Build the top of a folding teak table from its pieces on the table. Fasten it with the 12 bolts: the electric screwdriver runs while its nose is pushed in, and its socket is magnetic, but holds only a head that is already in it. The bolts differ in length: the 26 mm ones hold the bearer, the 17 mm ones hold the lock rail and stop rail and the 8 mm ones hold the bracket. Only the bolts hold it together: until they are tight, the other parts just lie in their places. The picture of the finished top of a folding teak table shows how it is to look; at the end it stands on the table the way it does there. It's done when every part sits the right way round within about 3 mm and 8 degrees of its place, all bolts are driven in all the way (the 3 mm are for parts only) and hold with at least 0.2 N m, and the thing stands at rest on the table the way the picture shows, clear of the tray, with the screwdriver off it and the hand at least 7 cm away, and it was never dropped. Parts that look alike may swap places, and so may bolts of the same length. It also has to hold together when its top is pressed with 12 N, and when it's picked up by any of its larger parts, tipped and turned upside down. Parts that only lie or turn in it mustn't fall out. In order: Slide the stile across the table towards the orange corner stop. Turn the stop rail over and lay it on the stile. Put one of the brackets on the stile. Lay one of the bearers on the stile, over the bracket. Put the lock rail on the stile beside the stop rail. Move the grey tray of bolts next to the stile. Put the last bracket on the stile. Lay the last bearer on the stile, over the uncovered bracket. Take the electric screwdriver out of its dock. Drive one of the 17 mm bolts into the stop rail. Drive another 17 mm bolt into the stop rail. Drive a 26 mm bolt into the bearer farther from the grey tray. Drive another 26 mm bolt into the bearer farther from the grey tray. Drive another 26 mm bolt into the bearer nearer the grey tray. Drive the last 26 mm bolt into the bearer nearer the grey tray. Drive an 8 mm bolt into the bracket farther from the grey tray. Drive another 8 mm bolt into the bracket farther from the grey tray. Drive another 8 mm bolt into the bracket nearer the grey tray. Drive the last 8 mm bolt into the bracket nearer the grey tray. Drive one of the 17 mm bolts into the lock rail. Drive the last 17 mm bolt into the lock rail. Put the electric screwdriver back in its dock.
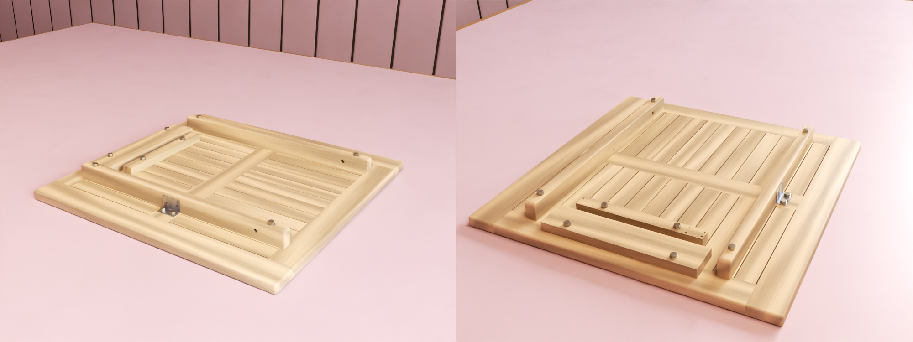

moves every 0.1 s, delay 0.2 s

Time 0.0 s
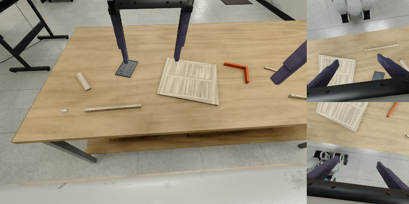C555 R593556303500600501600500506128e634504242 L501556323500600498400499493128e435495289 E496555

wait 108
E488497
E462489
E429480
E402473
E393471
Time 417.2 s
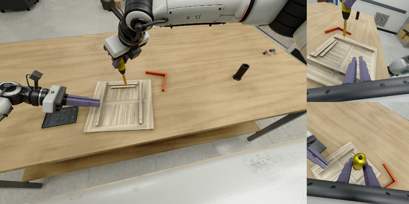C555 R468583356459581541572501569033e569521315 L444613326585550518540463416009e381568240 E488555

R506515537501502500500 L474508500481486515500
R503515523 L473507500483485515500
R500514508 L473507500484484515500
R498509500 L473505500484483516500
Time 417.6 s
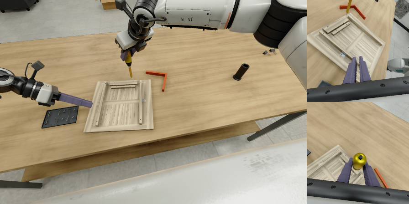C555 R471590376461581543574501567033e566527316 L432617326568572514563452440009e378561243 E488555

R499505499 L473505501485483516500
L473506502487482516500
L473507501488481517500
R500499499 L472507501490480517500
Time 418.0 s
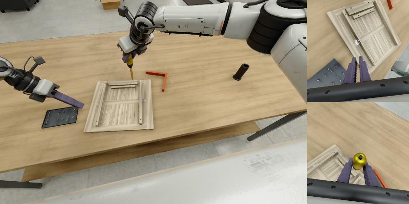C555 R471594378461581544575500567033e565530316 L422619326549586510583456466009e378555247 E488555

L472506501491480517500
L473505500492480517500
L475505501494482517500
L482511500496487513500
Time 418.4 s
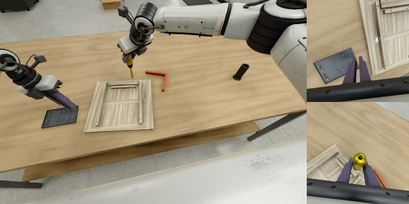C555 R471595378461581544575500567033e565530316 L408623327521598504598479503009e380551252 E488555

L489516500498492508500
L495516500499496503500
L498512500
L500506500
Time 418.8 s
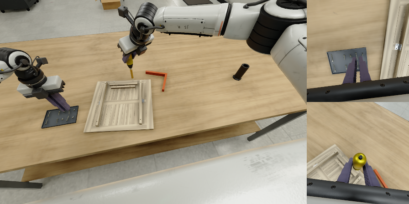C555 R471595378461581544575500567033e565530316 L400627327501600499597499524009e382551256 E488555

hold
hold
hold
hold
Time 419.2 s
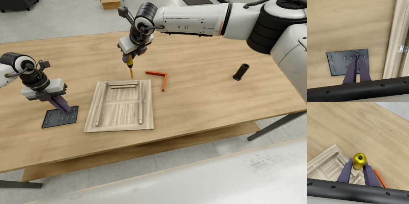C555 R471595378461581543575500567033e565530316 L399631327501600499597499525009e383553256 E488555

hold
hold
hold
hold
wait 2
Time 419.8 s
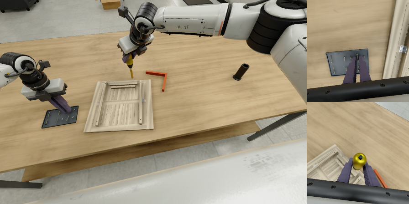C555 R471595378461581544575500567033e565530316 L399631327501600499597499525009e383553256 E488555

hold
hold
hold
hold
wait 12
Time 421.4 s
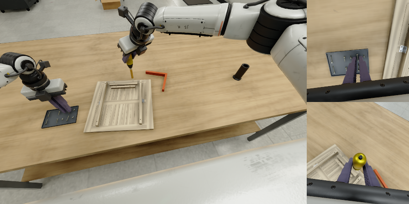C555 R471595378461581544575500567033e565530316 L399631327501600499597499525009e383553256 E488555

hold
hold
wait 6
R500499500 L500501500
R500500500 L500507501
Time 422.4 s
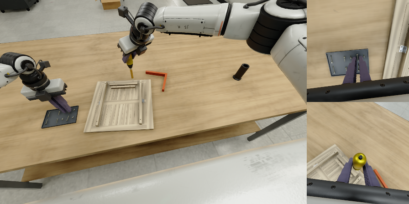C555 R471595378461581543575500567033e565530316 L399631327501600499597499525009e383553256 E488555

R500501500 L500511501
R500502500 L500510499
R500502499 L500506498
R500502499
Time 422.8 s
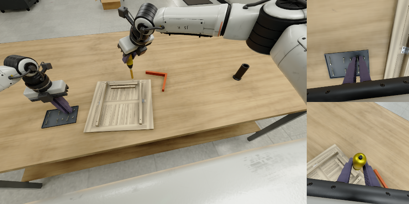C555 R471595378461581543575500567033e565530316 L399634327501600499597499525009e384554256 E488555

R500502499 L500500499500500500497
R499501499
R499500499 L500500500500500500497
R501500499
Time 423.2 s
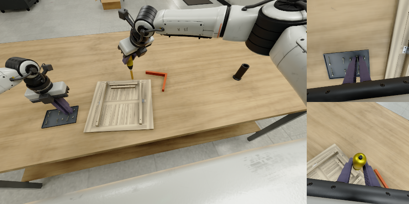C555 R471597378461581544575500567033e565531316 L400635327501600499597499525009e384554256 E488555

R502500499 L500500500500500500497
R501500501
hold
R498499500
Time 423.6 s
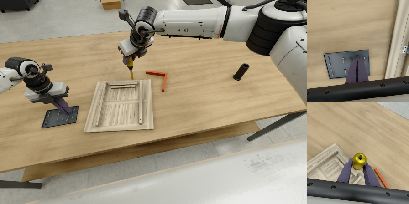C555 R471597377461581544575500567033e565531316 L399635327501600499597499525002e384554256 E488555

R498499499
R500500499
R501501500
R501501500500500501500
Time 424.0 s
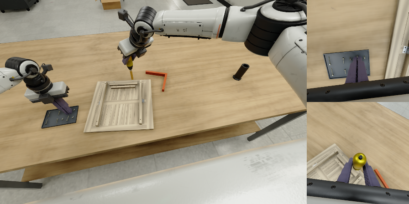C555 R471597378461581544575500567033e564531316 L399635327501600499597499525002e384554256 E488555

hold
hold
hold
hold
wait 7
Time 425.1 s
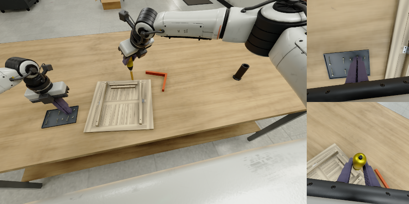C555 R471598378460581543575501567033e565531316 L399635327501600499597499525002e384554256 E488555

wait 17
R500500500 L500492500
R501502499 L501481500
R500502498 L506474503503503498500
R499502498 L514473508506507496500
R500501498 L522481512510512493500
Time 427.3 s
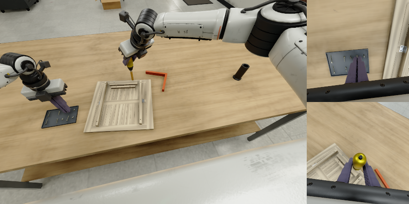C555 R471599377460581543575501567033e565532316 L400629327501600500597499524002e383553256 E488555

R503500499 L531492515513517490500
R504500501 L536498516516520489500
R501500503 L537498517518520490500
R499500502 L537498517519519491500
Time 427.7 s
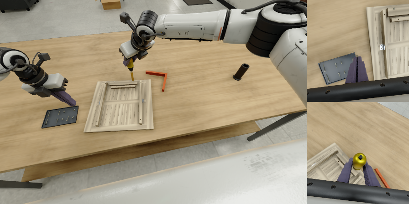C555 R472599377460581544575500567033e566532316 L409623332512599512599487507002e380551253 E488555

R497500500 L537497516520518492500
R498500498 L536497516522518493500
R500500497 L535498516523517494500
R502500498 L534497516523516495500
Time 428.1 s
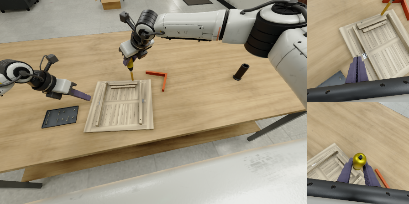C555 R471599378461581543575501567033e565532316 L427622340533587535592478469002e379556248 E488555

R502500500 L533494516523515496500e502512494
R501500502 L533495514523514497500
R500500503 L531498513522512498500
R499500501 L523505509516508498500
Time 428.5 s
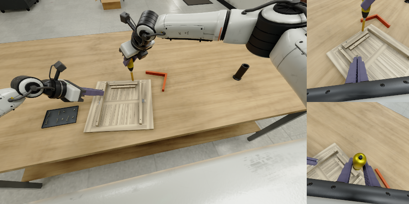C555 R472599377460581544575501567033e566532316 L442620348549569553580488441002e379562244 E488555

R499500499 L512513505509504499500
L505518502504502500500
R500501500 L502520501501501500500
R500503500 L501517500
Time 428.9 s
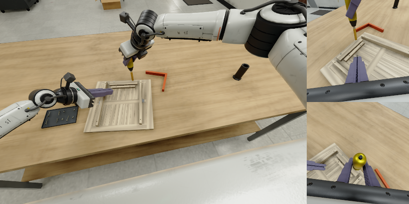C554 R471599378460581544575501567033e565532316 L450623351556557560573500432002e382568243 E488555

R500505500 L500511499
R500506500 L499507500
L499507500
L500505500
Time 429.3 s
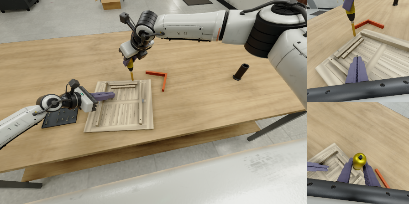C554 R471599378460581544575501567033e565532316 L450629351557556560573500431002e384572243 E488555

hold
R501504500
hold
R501505500
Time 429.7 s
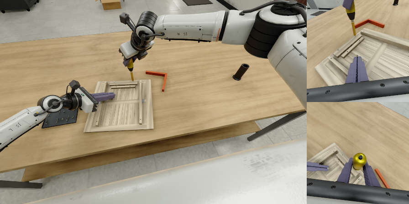C554 R471600378460581544575500567033e565532316 L450630351557556560573500432002e385573243 E488555

hold
hold
R501505500
R501506500
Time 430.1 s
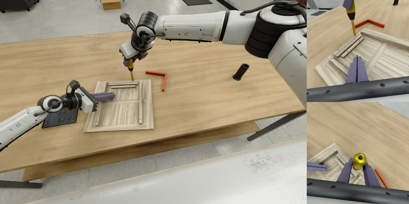C554 R472600378460580544575501567033e565533316 L450630351557556560573500432002e385573243 E488555

hold
hold
hold
hold
